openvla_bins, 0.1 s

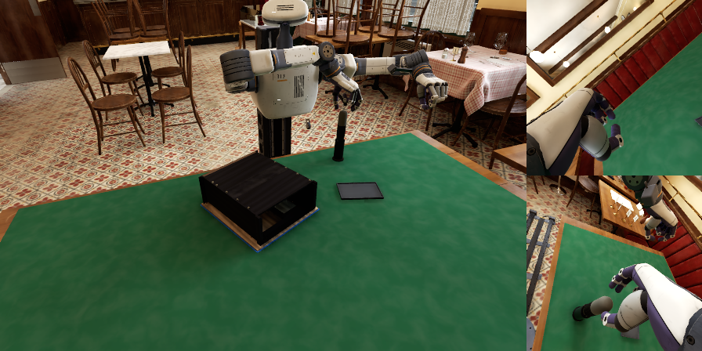R 316 -266 1190, 2 81 58, 98 11 -19, 45, tips 15 17 124, 24 76 125, 7 77 125, -10 40 66, -21 39 59. L 567 -224 1057, 5 100 5, 0 -5 100, 2, tips 18 -35 107, 18 -60 108, 6 -43 74, -10 -41 66, -21 -39 59. Base. Camera 1441, -4 -83 -55

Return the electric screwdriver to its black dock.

127 124 125 128 128 128 120 128 128 128 128 128 128 128 128 128 128 128 128 128 128 128 128 128 128 128 128 128 6 128 128 128 128 128 128 128 128 128 128 128 128 128 128 128 128 128 128
